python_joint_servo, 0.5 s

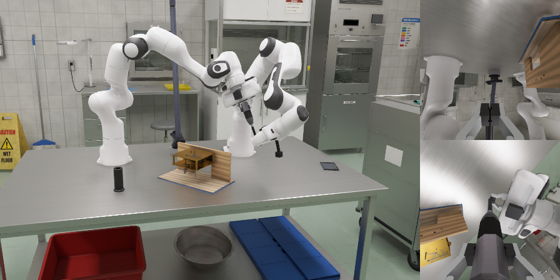R joints 39 18 29 103 -38 43 -45, 378 263 336, 42 23 -88, 61 65 46, 33. L joints -59 30 59 123 2 84 35, 464 311 179, -66 -38 -64, 50 -87 0, 2. Camera 2079 -364 663, -93 25 -26, 25 97 2
right.servo_j([0.689, 0.318, 0.502, 1.799, -0.667, 0.755, -0.788])
right.gripper.move(0.033)
left.servo_j([-1.033, 0.528, 1.026, 2.152, 0.027, 1.463, 0.619])
left.gripper.move(0.002)

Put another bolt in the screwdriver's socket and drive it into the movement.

right.servo_j([0.692, 0.332, 0.495, 1.798, -0.682, 0.742, -0.779])
right.gripper.move(0.000)
left.servo_j([-1.034, 0.527, 1.027, 2.152, 0.028, 1.465, 0.619])
left.gripper.move(0.000)
